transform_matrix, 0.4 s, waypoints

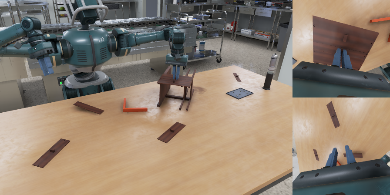R 387 -269 274, 35 11 -93, -76 -55 -35, 26. L 479 354 169, 1 0 -100, -72 -70 0, 7. Base. Camera 1420 -320 621, -79 41 -45, 46 89 0
right matrix: 0.554 -0.756 0.349 0.387 -0.826 -0.552 0.113 -0.269 0.107 -0.351 -0.930 0.274; gripper: 0.026
left matrix: 0.698 -0.716 0.006 0.479 -0.716 -0.698 -0.002 0.354 0.005 -0.003 -1.000 0.169; gripper: 0.007
base: 0.000 0.000 0.000

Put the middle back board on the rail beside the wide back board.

right matrix: 0.554 -0.757 0.348 0.387 -0.826 -0.552 0.113 -0.269 0.106 -0.350 -0.931 0.274
left matrix: 0.701 -0.713 0.009 0.479 -0.713 -0.701 -0.005 0.354 0.010 -0.003 -1.000 0.168; gripper: 0.026
